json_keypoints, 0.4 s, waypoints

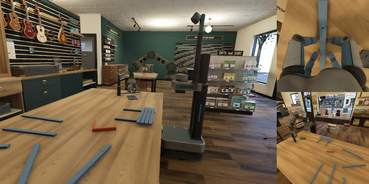R 655 101 27, -1 0 -100, 18 98 0, 56, tips 0 -38 157, 37 0 158, 0 37 158, -37 0 157. Base. Camera 275 1819 398, 16 -96 -21, -98 -18 4
{"arm": {"points": [656.2, 100.5, 146.6, 648.5, 63.1, 26.6, 662.0, 138.0, 26.5], "thumb": [0.0, -37.6, 157.4], "index": [37.5, 0.0, 157.7], "middle": [0.0, 37.5, 157.6], "ring": [-37.4, 0.0, 157.3]}, "base": [0.0, 0.0, 0.000]}

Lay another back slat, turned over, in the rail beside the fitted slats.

{"arm": {"points": [656.2, 99.6, 140.9, 648.9, 62.1, 21.0, 662.4, 137.3, 20.9], "thumb": [0.0, -37.0, 157.4], "index": [37.6, 0.0, 157.7], "middle": [0.0, 37.7, 156.8], "ring": [-37.3, 0.0, 157.4]}}
